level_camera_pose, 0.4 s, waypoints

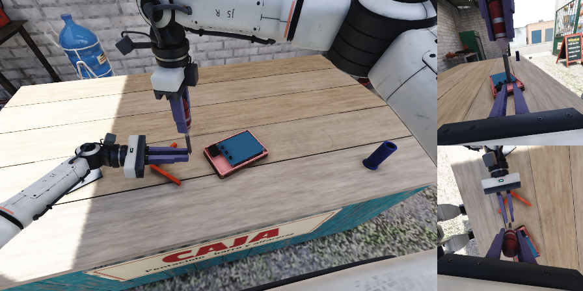R -91 332 362, -1 100 0, 15 0 99, 30. L -109 465 359, 96 22 18, 19 0 -98, 16. Base. Camera 555, 0 76 65, 100 0 0
R477583341499600500515500599030 L473616340596522518519500402016 B500500500

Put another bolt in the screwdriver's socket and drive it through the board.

R483580345499600501527500596001 L470615339596522519519500402016
